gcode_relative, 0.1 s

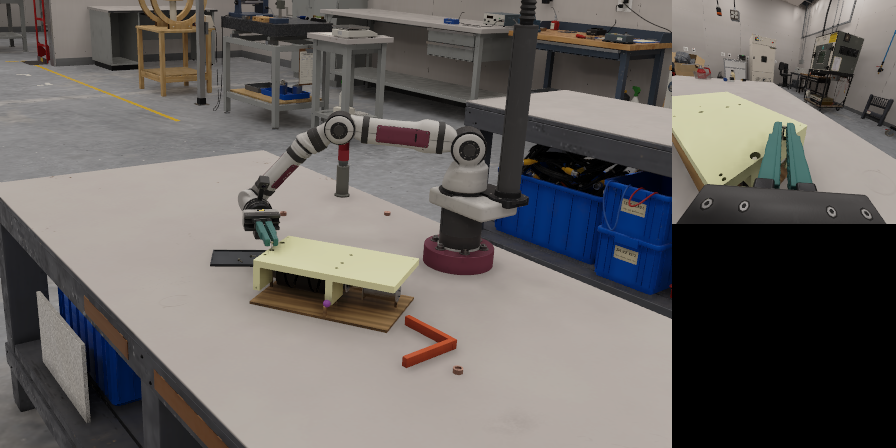R 476 -95 113, 34 94 -7, 94 -34 3, 6. Camera 1306 1280 699, -56 -77 -32, -81 58 4

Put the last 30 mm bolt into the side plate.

G91 G1 X0.0 Y0.0 Z0.0 A0.0 B0.0 C0.0 S0.0
